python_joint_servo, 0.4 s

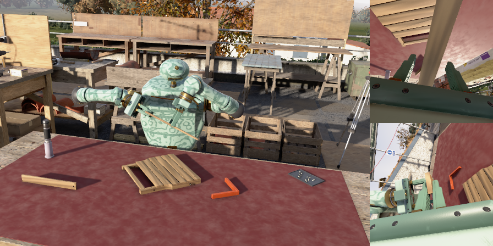R joints 131 61 -94 121 -103 26 -101, 586 -103 323, 60 77 -23, 26 -46 -85, 8. L joints 115 20 -61 89 125 -109 20, 591 6 280, 26 -45 -85, 97 13 22, 62. Torso joints 146. Base. Camera 2139 21 826, -94 3 -33, 2 100 3
right.servo_j([2.286, 1.064, -1.645, 2.119, -1.793, 0.457, -1.769])
right.gripper.move(0.008)
left.servo_j([2.010, 0.349, -1.071, 1.557, 2.187, -1.910, 0.350])
left.gripper.move(0.062)
torso.move(0.146)
base.move(0.000, 0.000, 0.000)

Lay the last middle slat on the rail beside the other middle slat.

right.servo_j([2.286, 1.063, -1.645, 2.119, -1.795, 0.456, -1.765])
right.gripper.move(0.000)
left.servo_j([2.009, 0.351, -1.070, 1.558, 2.187, -1.910, 0.349])
base.move(-0.001, -0.003, -0.142)
